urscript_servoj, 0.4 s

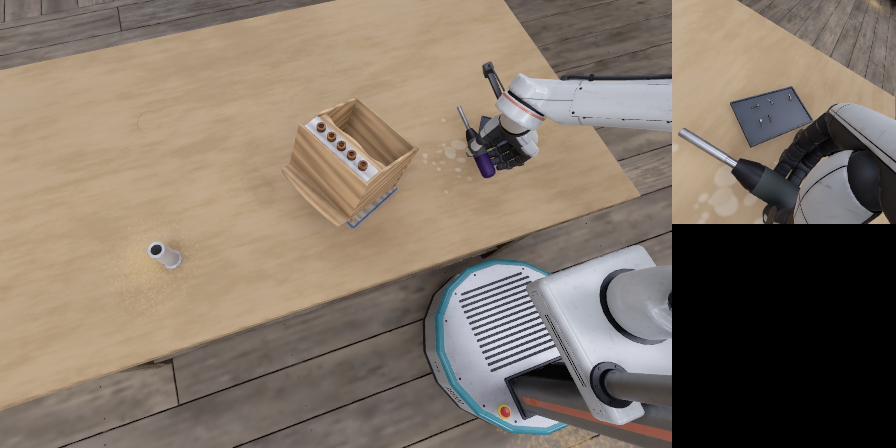R joints -29 15 112 -47 71 118, 539 167 78, 15 24 -96, 1 -97 -25, 30, tips 21 43 175, 29 94 177, 5 95 178, -17 95 174, -40 94 155. Torso joints 415. Base. Camera 198 706 838, 32 -14 -94, -32 -95 3
servoj([-0.5094, 0.2602, 1.9632, -0.8194, 1.2401, 2.0575])
rq_move(199)
set_thumb([0.021, 0.043, 0.175])
set_index([0.029, 0.094, 0.177])
set_middle([0.005, 0.095, 0.178])
set_ring([-0.017, 0.095, 0.174])
set_little([-0.040, 0.094, 0.155])
set_torso([0.415])
set_base([0.000, 0.000, 0.0000])

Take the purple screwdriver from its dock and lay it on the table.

servoj([-0.6359, 0.3867, 1.8406, -0.8011, 1.6421, 2.2301])
rq_move(226)
set_thumb([0.022, 0.065, 0.168])
set_index([0.029, 0.079, 0.173])
set_middle([0.006, 0.089, 0.176])
set_ring([-0.017, 0.093, 0.173])
set_little([-0.039, 0.095, 0.155])
